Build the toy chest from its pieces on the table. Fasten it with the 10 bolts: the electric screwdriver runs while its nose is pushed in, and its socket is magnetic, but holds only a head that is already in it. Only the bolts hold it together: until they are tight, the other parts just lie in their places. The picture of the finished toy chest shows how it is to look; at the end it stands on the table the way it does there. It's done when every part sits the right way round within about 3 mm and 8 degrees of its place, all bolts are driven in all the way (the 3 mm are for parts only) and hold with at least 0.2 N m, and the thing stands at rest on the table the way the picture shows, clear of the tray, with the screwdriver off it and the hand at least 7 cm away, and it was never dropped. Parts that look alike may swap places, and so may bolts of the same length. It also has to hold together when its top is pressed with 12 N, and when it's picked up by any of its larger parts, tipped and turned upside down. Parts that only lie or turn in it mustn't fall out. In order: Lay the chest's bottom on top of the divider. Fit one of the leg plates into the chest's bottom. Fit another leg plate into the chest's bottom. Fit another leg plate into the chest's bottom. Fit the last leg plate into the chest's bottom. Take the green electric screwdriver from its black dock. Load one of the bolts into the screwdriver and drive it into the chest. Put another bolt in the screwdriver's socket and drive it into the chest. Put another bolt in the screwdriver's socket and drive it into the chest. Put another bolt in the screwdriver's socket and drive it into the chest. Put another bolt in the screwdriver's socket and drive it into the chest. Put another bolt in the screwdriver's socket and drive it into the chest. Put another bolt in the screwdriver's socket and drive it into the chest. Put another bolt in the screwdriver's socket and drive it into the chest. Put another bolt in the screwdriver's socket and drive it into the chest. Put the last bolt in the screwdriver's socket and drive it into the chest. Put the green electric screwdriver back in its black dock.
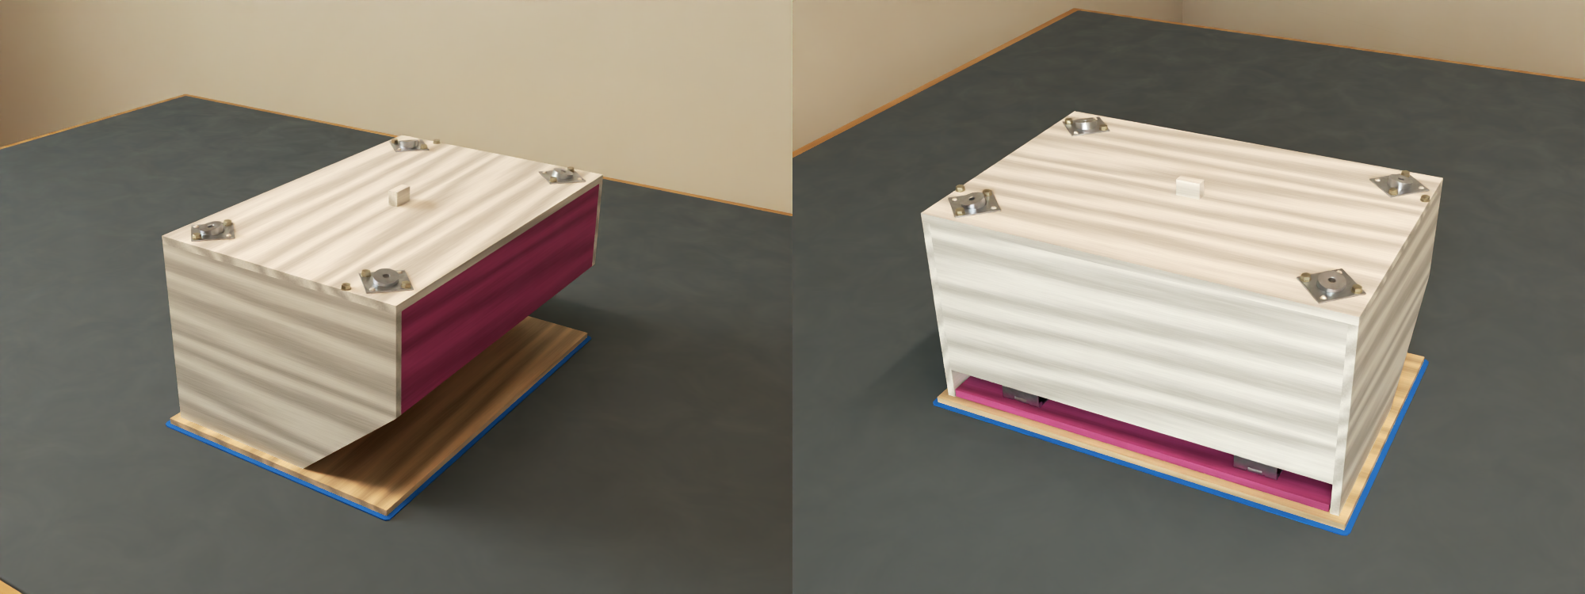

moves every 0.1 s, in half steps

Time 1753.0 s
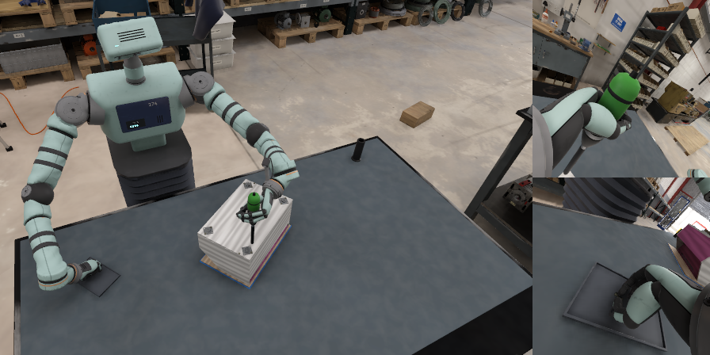C543 R363785423485598515568499573001t515529590i515550592m505536562e324724459 L492695417407522469467494594000t512466603i517461604m504463601e503703524

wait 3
Lt506481492
Rt499500501
Rt500502500i500499500
Rt500504498i501496498m500500499
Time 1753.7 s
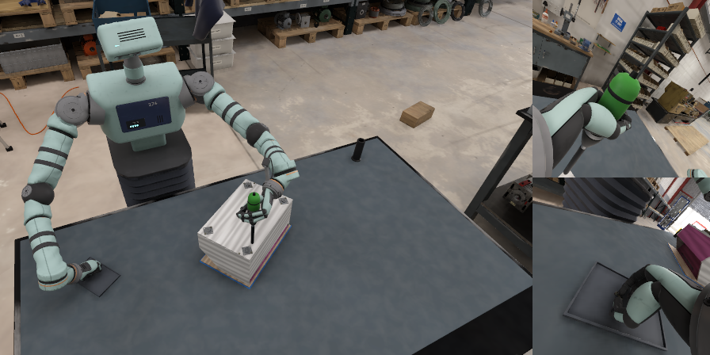C543 R363785423485598515568499573000t515530590i515549592m505536562e324724459 L492695417407522469467494594000t512466603i517461604m504463601e503703524

Rt500506497i501494497m500500497
Rt500506497
Rt500502500i500498500m500500497
R500496504t501503499i501497499m500500497
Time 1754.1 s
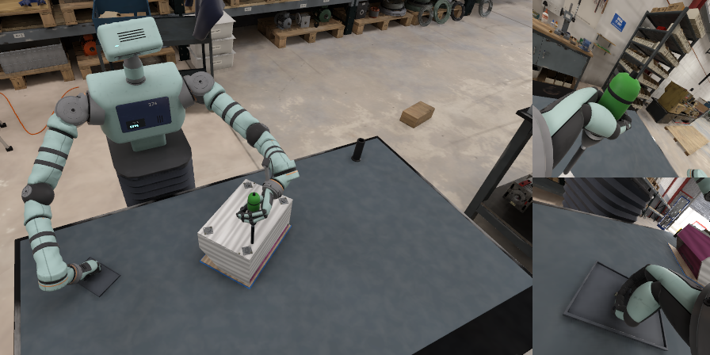C543 R363785423485598515568499573000t515534589i516545590m506536559e324724459 L492695417407522469467494594000t512466603i517461604m504463601e503703524

hold
Rt501504498i501496498m500500497
hold
Rm500500497
hold
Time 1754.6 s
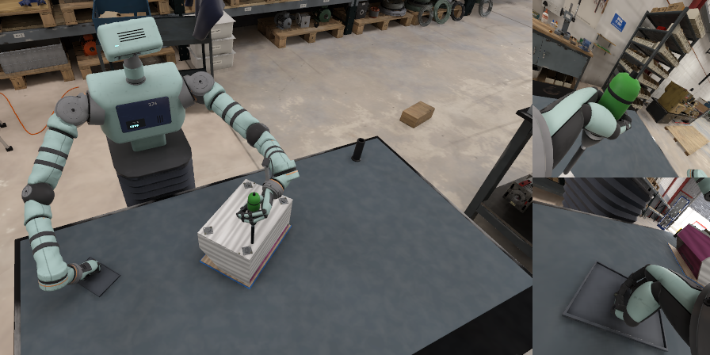C543 R363786423485598515568499573000t515534589i517545590m506537555e324724459 L492695417407522469467494594000t512466603i517461604m504463601e503703524

hold
Rm500501499
Rm500501499
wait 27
Lt507481492
hold
hold
hold
hold
hold
hold
hold
hold
hold
hold
hold
hold
hold
hold
hold
hold
hold
hold
hold
Li498520488
hold
hold
hold
hold
hold
hold
hold
hold
L494496506498500498500
R500494502 L488496508496502496500
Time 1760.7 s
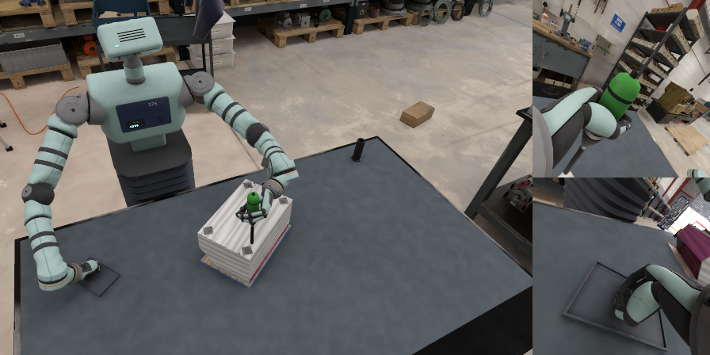C543 R363785423485598515568499573000t515534589i517545590m506537553e324724459 L491695418408522469467495594000t512466603i517461604m504463601e504703524

R500490502 L478498516492506492500
R500484504 L469502525488510488500
R502478504 L455506531484514486500
R504472502500502500500 L443506537480516482500
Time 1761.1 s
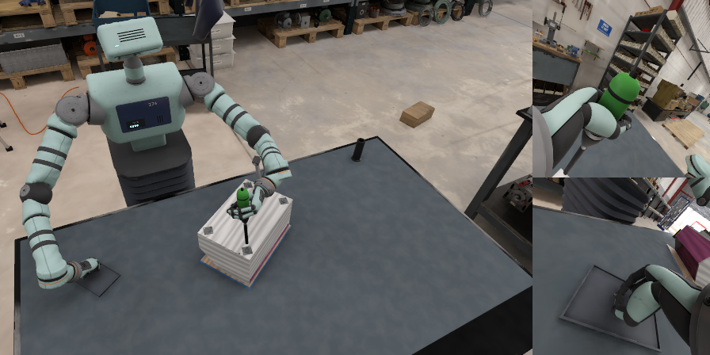C543 R364782423485598515569499573000t515534589i517545590m506537553e323723459 L483697423407527474475508596000t512466603i517461604m504463601e504708528

R508466500500506500500 L437508539478518480500e498532520
R514464498500508500500 L435510539476520479500
R516464498500510500500 L433510541476520479500
R518462498500510500500 L433508541476520481500
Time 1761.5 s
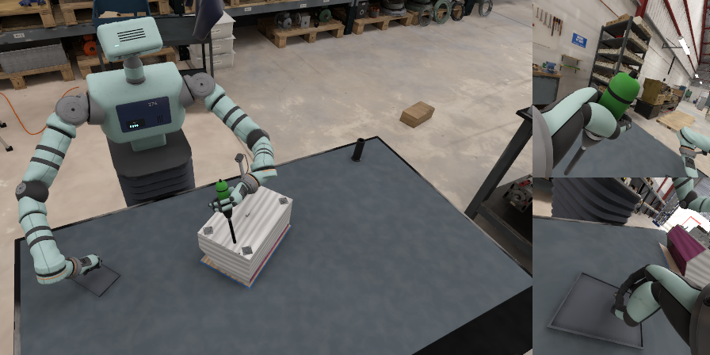C543 R367775422486598515573500568000t515534589i517545590m506537553e321721458 L468700432409537480490528595000t513466603i517461604m504463601e504716533

R518460496500510500500 L433506541476520481500
R520462496500512500500t501505498 L433508541476520479500t506481492
R520462498500512500500 L433510541476522479500
R520460498500510500500 L435512541476522479500
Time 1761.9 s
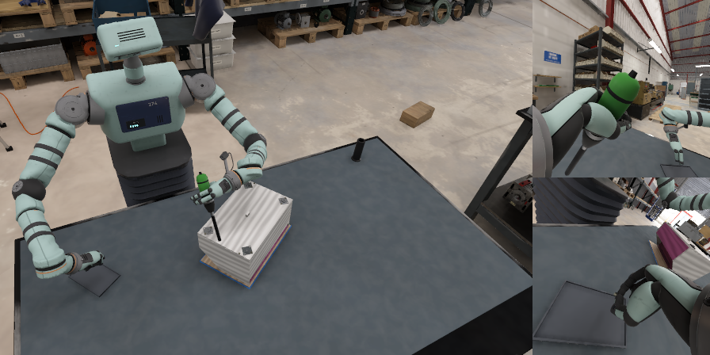C543 R372767421487598516579500562000t515534589i517545591m506537553e321717457 L454703440413548485510546588000t512466603i517461604m504463601e501723535

R520460498500510500500i500496498 L435512543476520481500
R520462498500512498500 L435512543476520481500
R520462498500512498500 L433510543476520479500
R520462498500510500500 L433510543476520479500
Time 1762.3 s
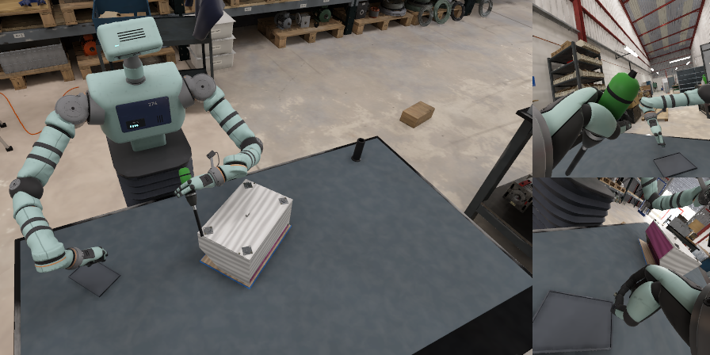C543 R376759419489598517583500555000t515534589i516545591m506537553e320714455 L439707450420558487529558576000t512466603i517461604m504463601e498729537

R520464498500510500500 L433510541476520479500
R520462498500512500500 L429508538476520479500
R520462498500512500500 L429510538476520479500
R520464498500510498500 L433512541476520479500
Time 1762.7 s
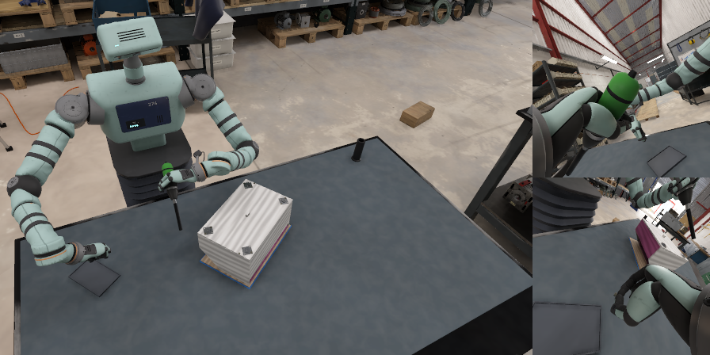C543 R381752418490598518588500548000t515534589i516545591m506537553e321711454 L424711458428568486549565559000t513466603i517461604m504463601e494732536

R522464498500510498500 L435512543476520481500
R524462497500512500500 L435510543476520481500
R522462498500512500500 L435510543476520479500
R518462498500510500500 L435510541476520479500
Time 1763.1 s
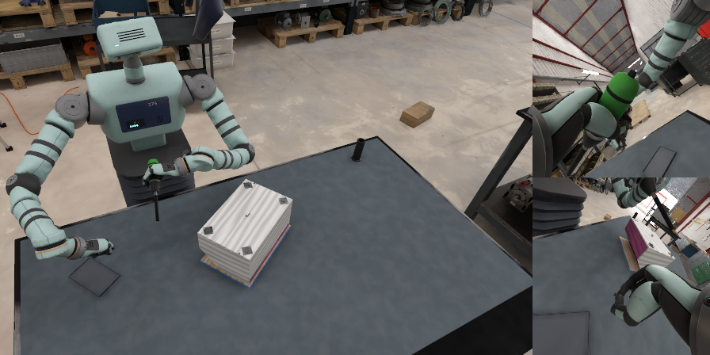C543 R386744417492598519592500540000t515534589i516545591m506537553e322708452 L410715467436575482566565538000t513466603i517461604m504463601e490735534

R518462496500510500500 L437510541476520481500
R520460496500512500500 L439508541478518480500
R520460496500512500500 L445506539480516482500
R520458498498510500500 L455506535482514484500e478506486
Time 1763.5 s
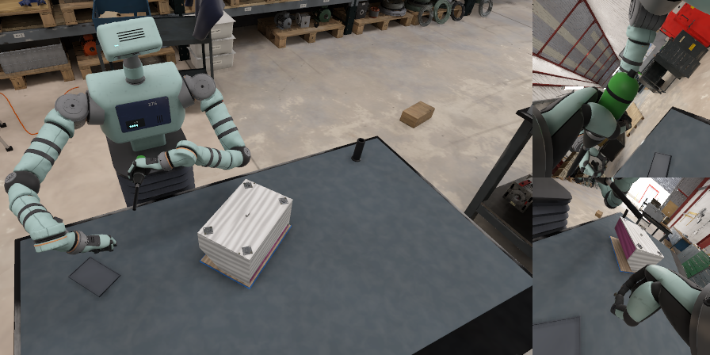C543 R390736415493598520595500532000t515534589i516545591m506537553e324704450 L397718475445580477578560518000t513466603i517461604m504463601e486735531

R522460498498510500500 L467504527488510488500
R522462498500512498500 L478502518492506494500
R522462498500512498500 L490498510496504496500
R522462498500510500500 L498496506
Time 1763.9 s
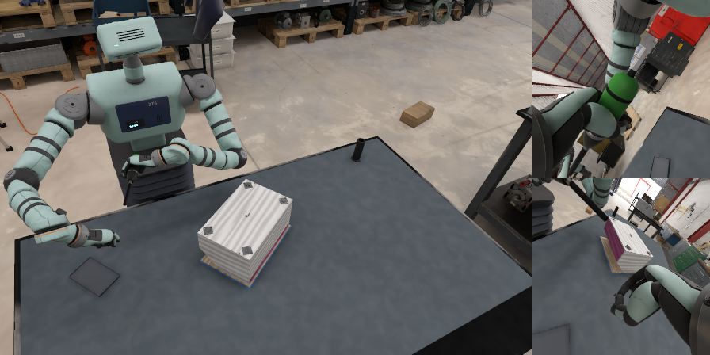C543 R395728414496598520597499524000t515534589i516545591m506537553e325700449 L392719478447581475582556511000t513466603i517461604m504463601e483736529

R520462498500510500500
R520460496500512500500
R520460496500512500500
R520460498500510500500
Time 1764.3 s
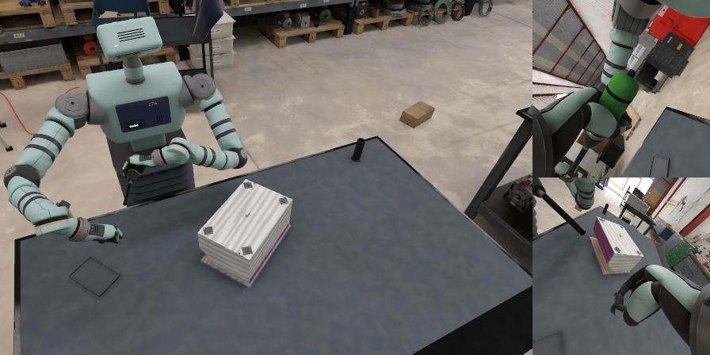C543 R399720412497598521599500516000t515534589i516545591m506537553e328696448 L393719478447581475582556511000t513466603i517461604m504463601e483736529

R520460498498510500500 L500496502498500500500
R520464498498510500500
R516468500500510500500t500504498
R512472500500508500500
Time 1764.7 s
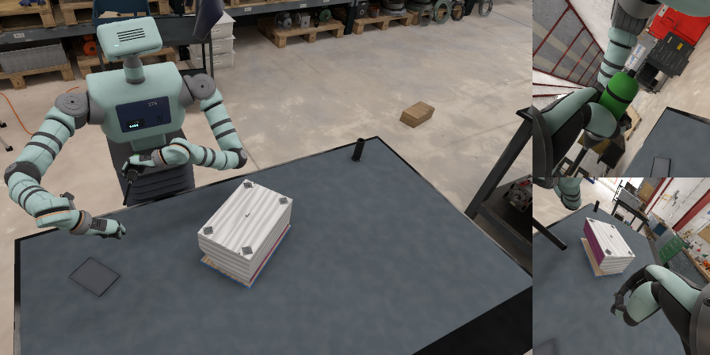C543 R403714411498598521600500509000t515534589i516545591m506537553e331692447 L392719478447581474582557511000t513466603i517461604m504463601e483736529

R510480502500506498500
R508486502t500505498i501495498
R504490502500502500500
hold
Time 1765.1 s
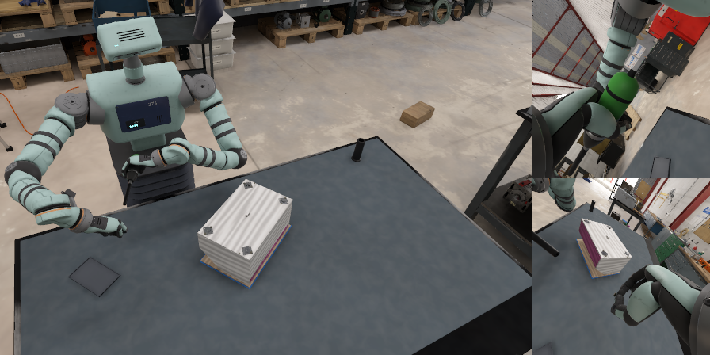C543 R405711411499598521600499506000t515534590i516545591m506537553e332690446 L392719478447581474582557511000t513466603i517461604m504463601e483736529

Ri501495497
hold
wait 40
R500496506 L502496504
R500496512 L502498504496500502500
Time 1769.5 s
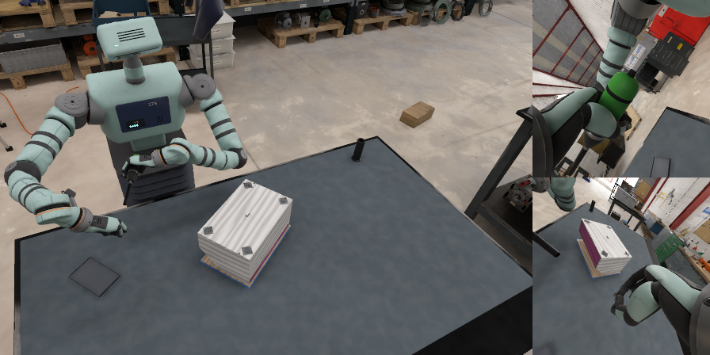C543 R405711411499598521600499506000t515534590i516545591m506537553e331690446 L393719478447581474581557511000t513466603i517461604m504463601e483736529

R500496518 L502502504492502504500
R501496528 L502504504488502506500
R499496536 L502504504486502506500
R499498538 L502504506488500506500
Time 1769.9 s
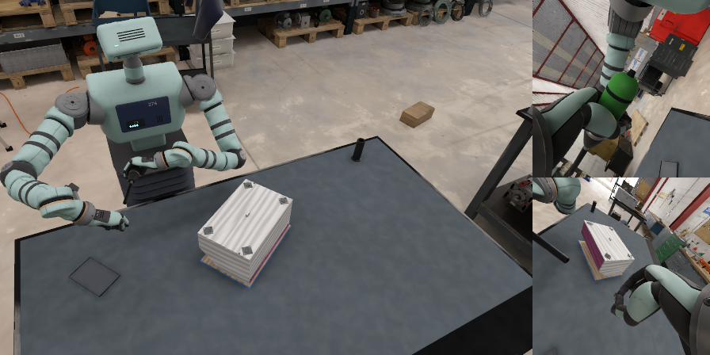C543 R405711417499598520600500506000t515534590i516545591m506537553e328691447 L393721478443576468579561505000t513466603i517461604m504463601e481740533

R499498538 L502502504492500504500
R499498540
R497498538
R499498540
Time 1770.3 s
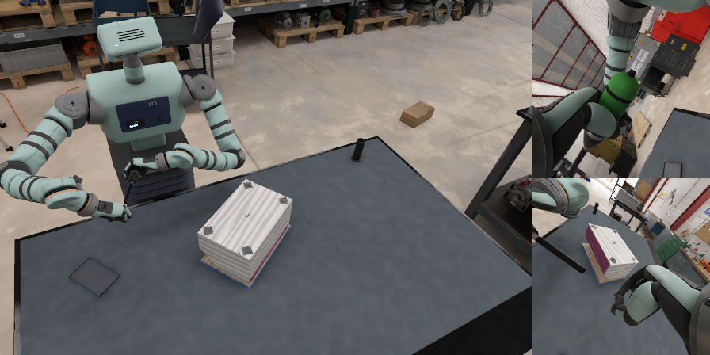C543 R404712425499598520600499506000t515534590i516545591m506537553e323693448 L393721478442574466578563503000t513466603i517461604m504463601e481742535

R499496542
R499496540
R499498538
R499496534
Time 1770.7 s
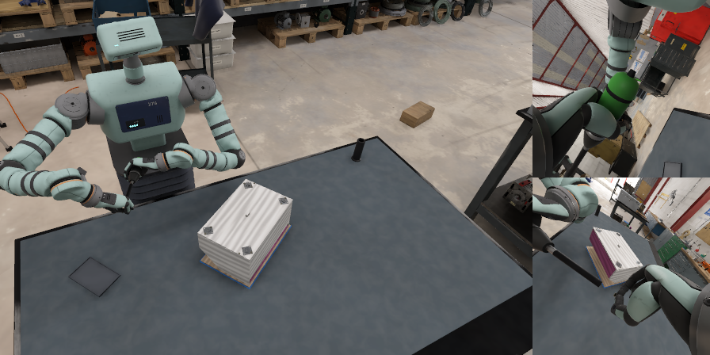C543 R404711433499598520600499506000t515534590i516545591m506537553e319693450 L393721478442574466578563503000t513466603i517461604m504463601e481742535

R499496528 Lt505481492
R498498522
R498498516
R500496510
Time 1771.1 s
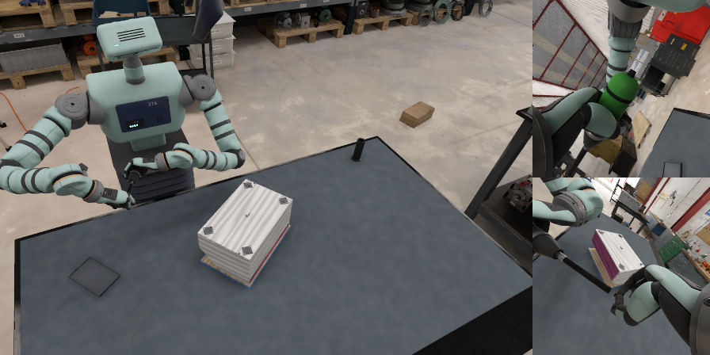C543 R403712437499598521600499506000t515534590i516545591m506537553e316693450 L393721478442574466578563503000t512466603i517461604m504463601e481742535

hold
R500496504
R500496504
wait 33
R500498506
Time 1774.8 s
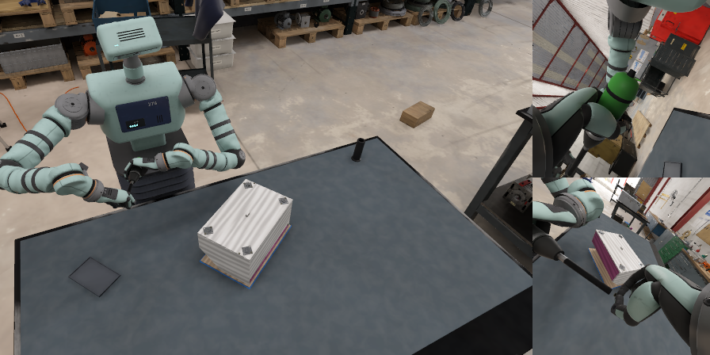C543 R403711437499598521600499506000t515534590i516545591m506537553e316693450 L393721478442574466578563503000t512466603i517461604m504463601e481742535

R498498512500500498500
R498498512
R500496510500500498500
R500496506
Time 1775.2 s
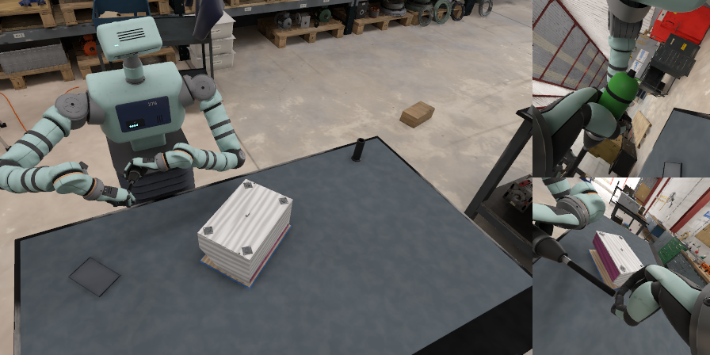C543 R403711439501598521600498506000t515534590i516545591m506537553e315694451 L393721478442574466578563503000t512466603i517461604m504463601e481742535

hold
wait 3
R502496504
R502496504500500498500
R500498504500500494500
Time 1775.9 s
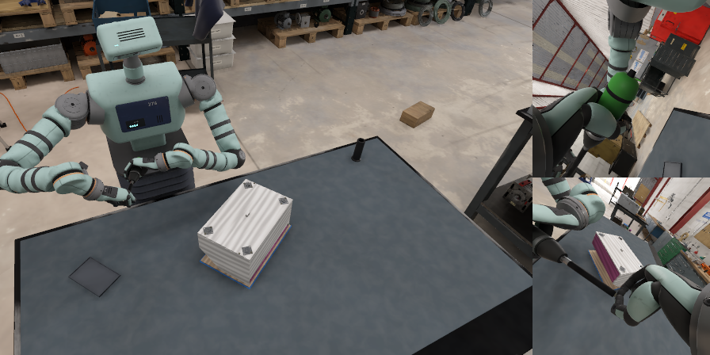C543 R403711439502598521600497506000t515534590i516545591m506537553e315694451 L393721478442574466578563503000t512466603i517461604m504463601e481742535

R498498504500498492500
R496496504500498492500
R498496504500500494500
R502498504500500494500
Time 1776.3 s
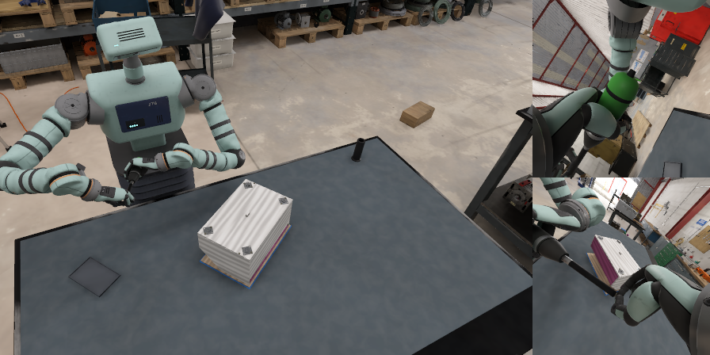C543 R403711439507598521599491506000t515534590i516545591m506537553e313696452 L393721478442574466578563503000t512466603i517461604m504463601e481742535

hold
R504496504498500504500
R502496504498500510500
R500496504500502512500
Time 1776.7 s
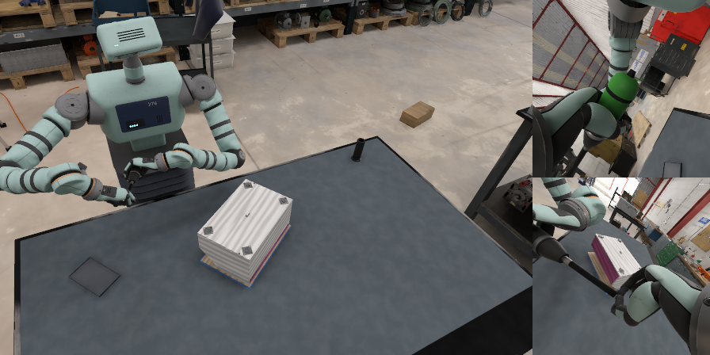C543 R403712439504598521600495506000t515534590i516545591m506537553e314695451 L393721478442574466578563503000t512466603i517461604m504463601e481742535

R500496504500502512500
R500496504498500512500
R500496504498500512500
R502496504498502512500
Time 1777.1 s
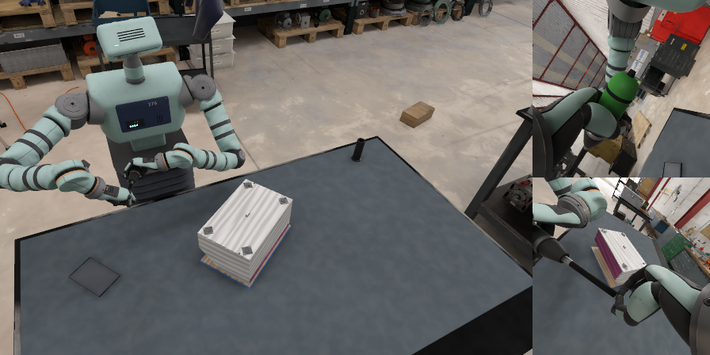C543 R403712439495598520600504505000t515534590i516545591m506537553e316692450 L393721478442574466578563503000t512466603i517461604m504463601e481742535

R502498504500500506500
R502498504500500496500
R500496504500500490500
R498496504500498488500
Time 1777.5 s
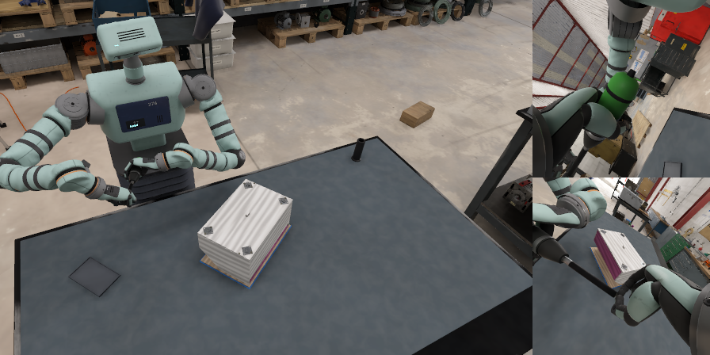C543 R403711439498598520600501506000t515534590i516545591m506537553e316692450 L393721478442574466578563503000t512466603i517461604m504463601e481742535

R498496504500498490500
R500498502500500496500
R500498502
hold
hold
